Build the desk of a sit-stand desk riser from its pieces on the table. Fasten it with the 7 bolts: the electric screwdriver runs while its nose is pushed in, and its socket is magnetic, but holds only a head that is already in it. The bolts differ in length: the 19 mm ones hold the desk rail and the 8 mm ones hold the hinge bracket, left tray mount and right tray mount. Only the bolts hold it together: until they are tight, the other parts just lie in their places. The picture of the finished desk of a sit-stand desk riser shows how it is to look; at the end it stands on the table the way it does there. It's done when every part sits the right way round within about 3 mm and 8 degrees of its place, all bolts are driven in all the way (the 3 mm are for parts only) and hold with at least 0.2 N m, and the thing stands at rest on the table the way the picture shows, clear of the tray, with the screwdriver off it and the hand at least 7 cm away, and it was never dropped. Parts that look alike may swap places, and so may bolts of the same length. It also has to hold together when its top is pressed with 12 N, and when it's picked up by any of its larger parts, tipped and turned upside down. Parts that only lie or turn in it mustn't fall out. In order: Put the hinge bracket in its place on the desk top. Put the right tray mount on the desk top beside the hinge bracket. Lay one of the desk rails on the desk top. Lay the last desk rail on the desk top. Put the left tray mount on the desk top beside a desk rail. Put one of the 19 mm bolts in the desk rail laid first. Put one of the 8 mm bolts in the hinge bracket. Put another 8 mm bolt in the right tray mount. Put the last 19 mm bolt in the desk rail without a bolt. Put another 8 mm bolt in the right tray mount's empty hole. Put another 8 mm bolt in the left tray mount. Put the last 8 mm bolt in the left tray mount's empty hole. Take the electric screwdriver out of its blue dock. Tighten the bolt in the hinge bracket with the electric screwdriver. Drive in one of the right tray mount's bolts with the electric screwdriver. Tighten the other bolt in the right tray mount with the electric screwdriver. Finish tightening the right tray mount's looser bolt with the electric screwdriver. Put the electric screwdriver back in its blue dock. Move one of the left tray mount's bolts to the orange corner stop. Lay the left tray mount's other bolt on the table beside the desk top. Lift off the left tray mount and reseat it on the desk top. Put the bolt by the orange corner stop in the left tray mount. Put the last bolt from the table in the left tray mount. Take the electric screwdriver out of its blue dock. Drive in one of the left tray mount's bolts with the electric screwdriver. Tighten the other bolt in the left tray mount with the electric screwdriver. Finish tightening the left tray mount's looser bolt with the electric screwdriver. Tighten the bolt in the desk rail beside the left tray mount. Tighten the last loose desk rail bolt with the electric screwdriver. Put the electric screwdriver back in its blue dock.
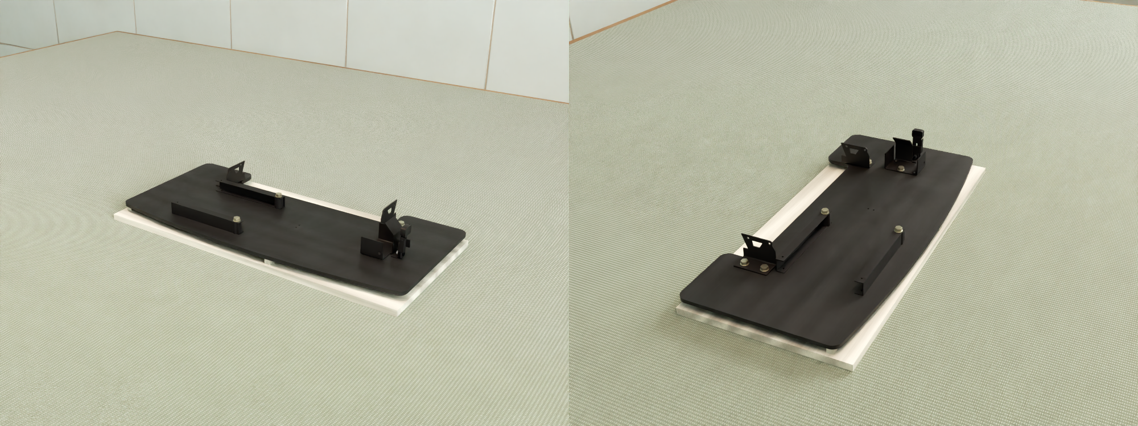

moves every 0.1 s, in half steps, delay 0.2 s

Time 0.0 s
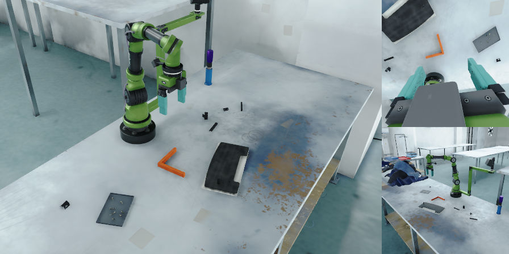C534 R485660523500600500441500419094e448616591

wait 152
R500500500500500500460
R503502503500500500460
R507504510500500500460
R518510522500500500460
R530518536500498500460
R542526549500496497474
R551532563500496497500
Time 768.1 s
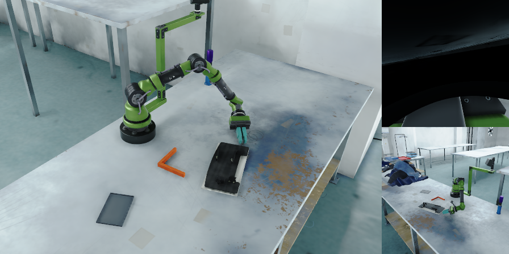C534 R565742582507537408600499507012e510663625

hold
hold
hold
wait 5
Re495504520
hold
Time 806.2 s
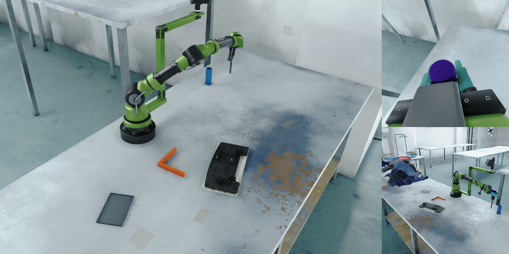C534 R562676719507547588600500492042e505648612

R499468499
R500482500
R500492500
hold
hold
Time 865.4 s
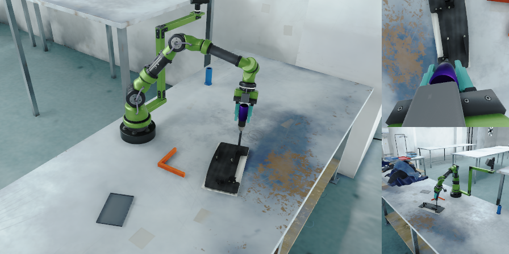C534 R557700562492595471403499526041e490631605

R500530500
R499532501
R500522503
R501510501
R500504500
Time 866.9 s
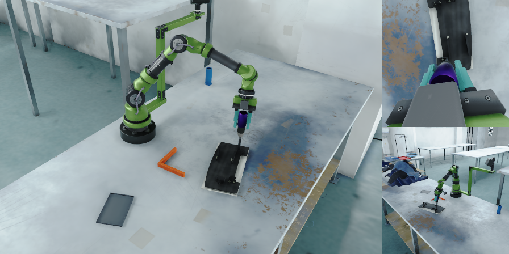C534 R557708563492595471403500525041e491632605

hold
hold
hold
Re500500492
hold
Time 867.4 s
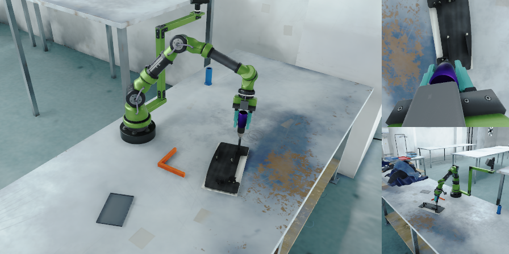C534 R557708563492595471403500526041e491632605

hold
R497500497
hold
hold
R499498499
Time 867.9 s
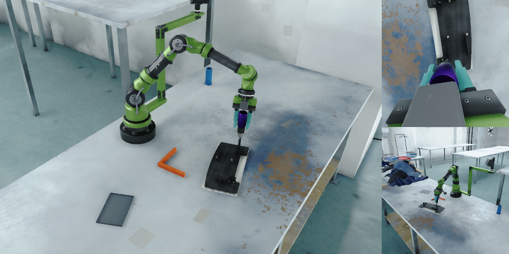C534 R557708562492595471403500526041e491632604

hold
hold
hold
R501502501
hold
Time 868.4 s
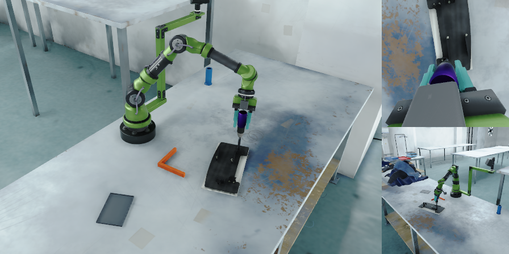C534 R557708562492595471403499526041e491632604

R500502500
hold
hold
R499504499
hold
hold
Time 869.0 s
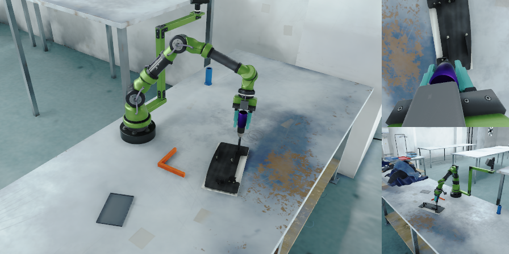C534 R557708562492595471403500526041e491632604

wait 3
R499500499
hold
hold
R501500499
hold
R499498499
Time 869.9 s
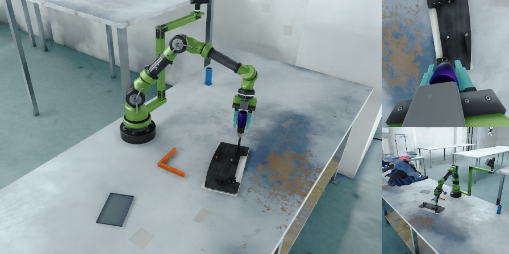C534 R557708562492595471403500526041e491632604

R499500499
hold
R501500501
hold
hold
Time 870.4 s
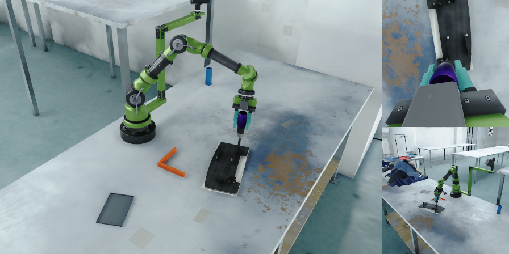C534 R557708562492595471403499526041e491632604

R501500501
hold
R500500500
hold
hold
hold
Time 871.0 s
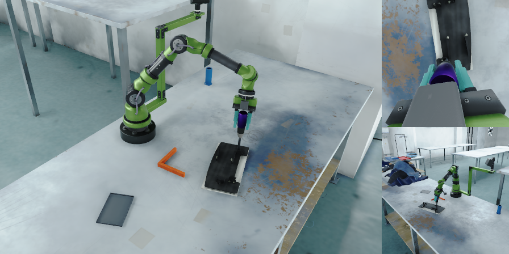C534 R557708562491595470403499526041e491632604

hold
R500502500
R500504500
R500508500
R500510500
R500510500
hold
R500508500
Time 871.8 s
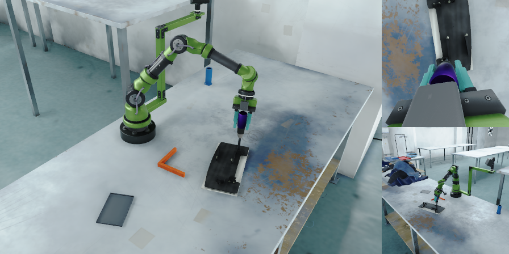C534 R557709562491595471403499526041e491632604

R500508500
hold
R500508500
hold
R500508500
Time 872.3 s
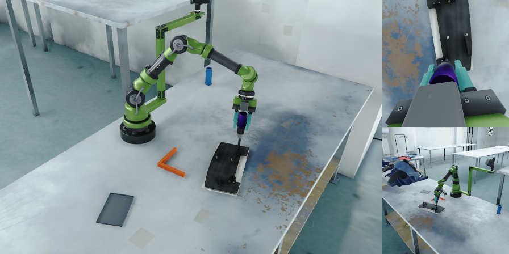C534 R557709562491595471403499526041e491633604

hold
hold
R500508500
hold
hold
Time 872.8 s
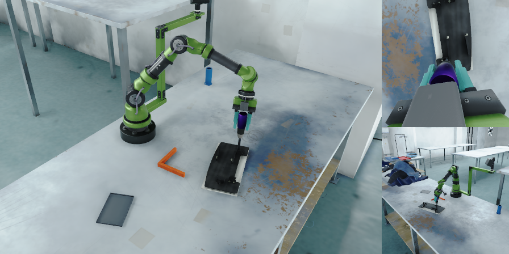C534 R557709562491595471403499525041e491633604

hold
hold
hold
R500504500
R500500500
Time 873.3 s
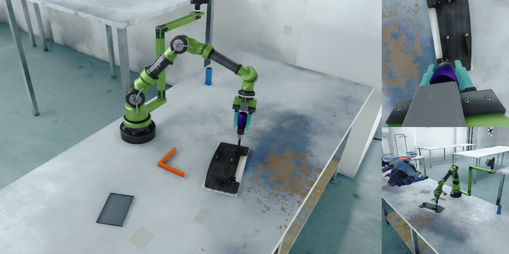C534 R557709562491595471403499525041e492633604

R500498500
R500498500
hold
hold
hold
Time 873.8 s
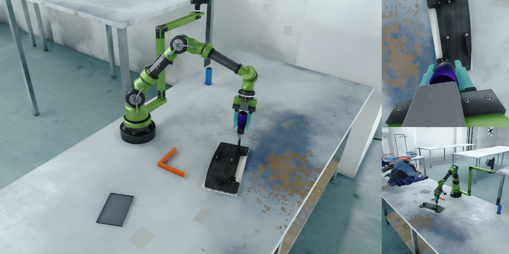C534 R557709562491595471403499526041e491633604

hold
hold
hold
hold
hold
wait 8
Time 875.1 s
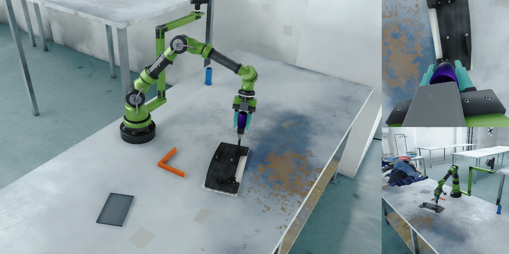C534 R557709562491595471403499526041e491632604

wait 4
R500502500
R500506500
R500508500
R500510500
R500510500
R500510500
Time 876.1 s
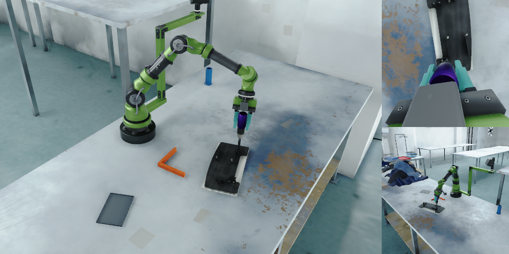C534 R557709562491595471403499526041e491633604

hold
hold
R500508500
hold
R500510500
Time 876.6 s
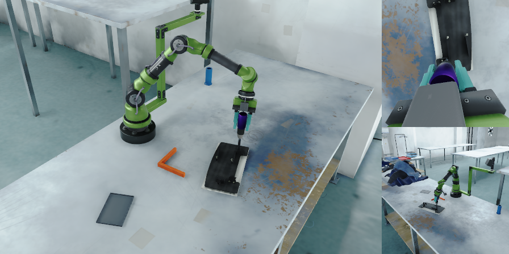C534 R557710562491595471403499525041e492633604

hold
hold
hold
hold
hold
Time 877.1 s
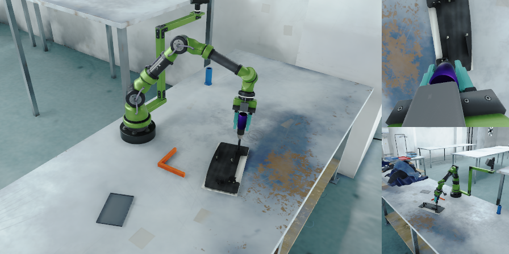C534 R557710562491595471403499525041e492633604

hold
hold
hold
R500510500
hold
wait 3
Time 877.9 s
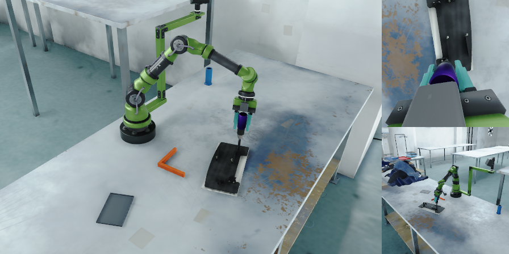C534 R557710562491595471403499525041e492633604

hold
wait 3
R500508500
R500502500
R500500500
R500500500
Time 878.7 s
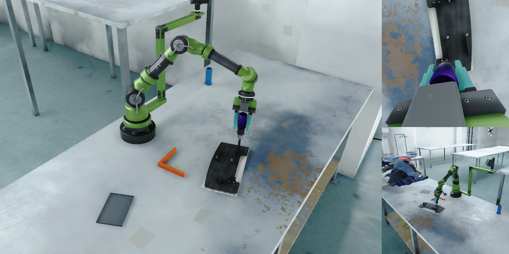C534 R557710562491595471403499525041e492633604

hold
R500502500
hold
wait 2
Re497498492
hold
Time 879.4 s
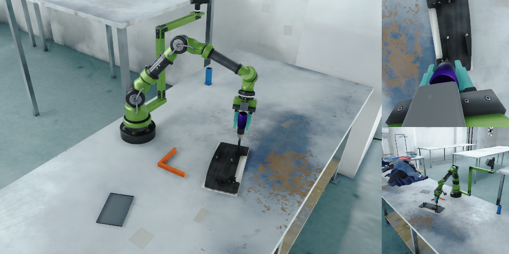C534 R557709562491595471403499525041e491633604

hold
hold
hold
hold
hold
hold
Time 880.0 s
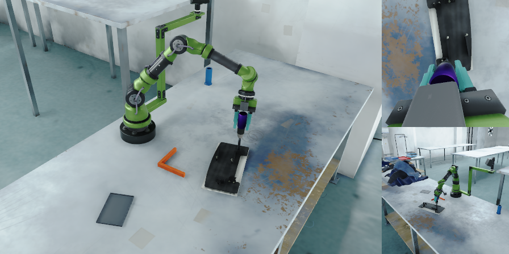C534 R557709562491595471403499526041e491632603

hold
hold
hold
hold
hold
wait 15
